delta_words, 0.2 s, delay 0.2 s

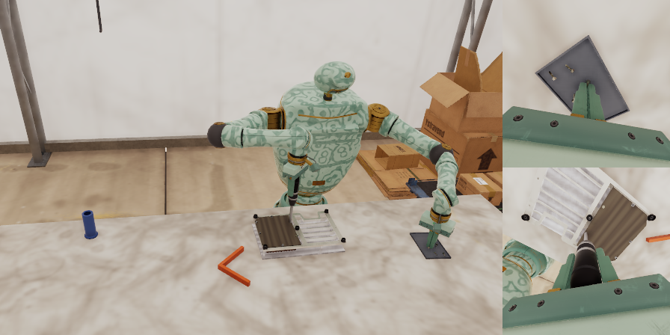R 192 822 1307, 0 100 0, -56 0 -83, 34. L 721 997 1240, 0 100 0, -76 0 65, 2. Base. Camera 1013, 2 49 87, 100 -4 0

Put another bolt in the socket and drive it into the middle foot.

R right 7 up 16 tipaway 0 close 34 L left 18 up 19 away 5 tipnear 1 cw 3 tipleft 5 close 2
